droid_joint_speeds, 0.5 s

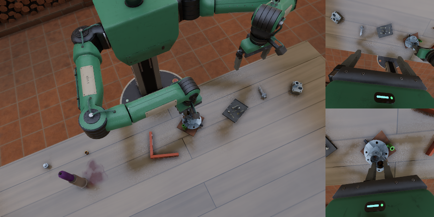R joints 91 12 -95 106 -90 85 -92, 467 54 91, -1 0 -100, 8 -100 0, 22. L joints 97 61 -67 115 107 -115 58, 472 320 318, 0 0 -100, 0 -100 0, 110. Torso joints 531. Camera 897 -158 1062, -45 10 -88, 39 92 -9

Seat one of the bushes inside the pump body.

[0.02, 0.01, 0.02, 0.02, 0.02, 0.03, -0.78, 0.80, 0.00, 0.00, 0.00, 0.00, 0.00, 0.00, 0.00, 0.00, 0.000]
